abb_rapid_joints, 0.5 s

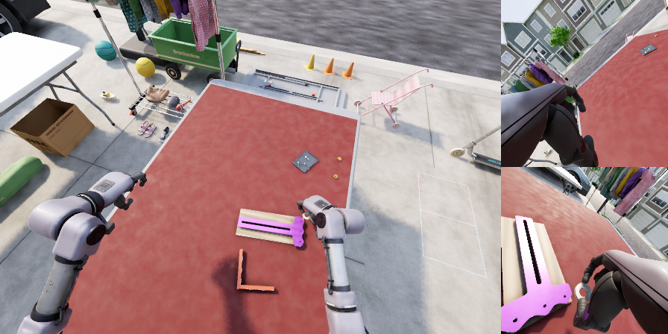R joints 6 1 96 19 -69 -30, 501 -223 831, 0 0 -100, 88 48 0, 15, tips 15 25 109, 23 65 110, 5 45 63, -12 43 56, -28 40 51. L joints 0 38 122 38 -63 -1, 509 361 1027, 26 0 -97, -91 35 -24, 26, tips 15 -18 108, 23 -75 110, 5 -43 74, -11 -40 66, -27 -37 60. Torso joints 528. Base. Head 0 58. Camera 229 0 1627, 53 0 -85, 0 -100 0
T_ROB_R: MoveAbsJ [5.6,0.8,96.2,18.7,-69.2,-29.9], vmax, fine, tool0;
T_ROB_R: g_MoveTo 15.3;
T_ROB_R: Set_thumb [15.2,24.9,108.5];
T_ROB_R: Set_index [22.6,65.5,110.1];
T_ROB_R: Set_middle [5.0,44.9,63.3];
T_ROB_R: Set_ring [-11.7,42.6,56.1];
T_ROB_R: Set_little [-27.7,39.9,51.4];
T_ROB_L: MoveAbsJ [0.0,38.1,121.6,37.9,-63.3,-1.1], vmax, fine, tool0;
T_ROB_L: g_MoveTo 26.5;
T_ROB_L: Set_thumb [15.5,-17.8,108.4];
T_ROB_L: Set_index [23.5,-75.1,109.5];
T_ROB_L: Set_middle [5.0,-43.5,74.1];
T_ROB_L: Set_ring [-11.3,-40.1,65.7];
T_ROB_L: Set_little [-27.0,-37.4,59.8];
Set_torso [528.4];
Set_base [0.0,0.0,0.0];
Set_head [-0.1,58.0];

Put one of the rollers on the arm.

T_ROB_R: MoveAbsJ [4.7,0.4,97.6,18.8,-70.1,-30.7], vmax, fine, tool0;
T_ROB_R: g_MoveTo 0.3;
T_ROB_R: Set_thumb [16.2,29.9,107.3];
T_ROB_R: Set_index [22.6,59.7,107.7];
T_ROB_R: Set_middle [5.0,44.9,63.9];
T_ROB_R: Set_little [-27.5,40.1,52.1];
T_ROB_L: g_MoveTo 26.6;
T_ROB_L: Set_thumb [15.6,-17.7,108.5];
T_ROB_L: Set_index [23.8,-75.4,109.4];
T_ROB_L: Set_ring [-11.4,-40.1,65.8];
T_ROB_L: Set_little [-27.0,-37.4,59.9];
Set_head [0.1,58.0];
